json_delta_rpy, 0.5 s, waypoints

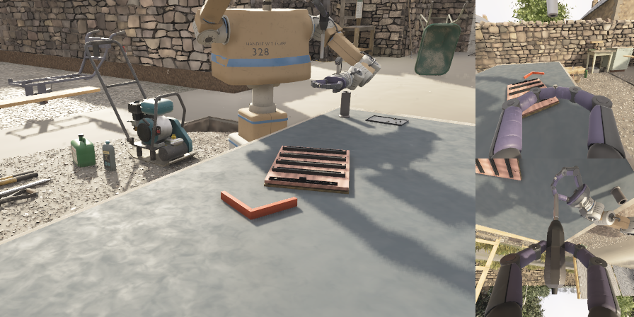R 531 -45 1189, 28 53 -80, -87 50 2, 22, tips 0 -19 146, 0 20 145. L 534 -44 949, 42 -91 0, -91 -42 0, 0, tips 0 8 129, 0 -5 130. Base. Camera 1783 -871 1196, -87 37 -33, 39 92 0

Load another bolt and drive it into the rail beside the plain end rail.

{"right": {"position": {"x": 0.6, "y": -1.5, "z": -47.1}, "rotation": {"roll": -0.6, "pitch": -0.8, "yaw": 2.0}, "grip": 0.06, "thumb": {"thumb_x": 0.0, "thumb_y": 31.4, "thumb_z": -16.3}, "index": {"index_x": 0.0, "index_y": -45.6, "index_z": -30.7}}, "left": {"position": {"x": -0.6, "y": 0.8, "z": -0.6}, "rotation": {"roll": -0.1, "pitch": 0.1, "yaw": -2.6}, "thumb": {"thumb_x": 0.0, "thumb_y": -3.4, "thumb_z": -2.1}, "index": {"index_x": 0.0, "index_y": 6.2, "index_z": -4.0}}, "base": {"forward": -0.3, "left": 0.5, "turn_left": 0.0}}
